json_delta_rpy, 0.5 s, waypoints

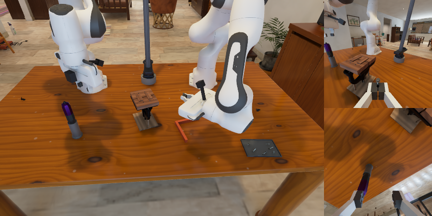R 453 -255 256, 0 1 -100, 63 78 1, 50. L 446 157 182, -70 -71 0, -71 70 0, 2. Camera 1118 3 669, -78 6 -63, 7 100 1

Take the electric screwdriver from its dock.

{"right": {"position": {"x": 20.2, "y": -78.8, "z": -15.2}, "rotation": {"roll": -0.7, "pitch": -0.2, "yaw": -17.8}}, "left": {"position": {"x": 0.0, "y": -0.1, "z": 0.0}, "grip": 0.00}}
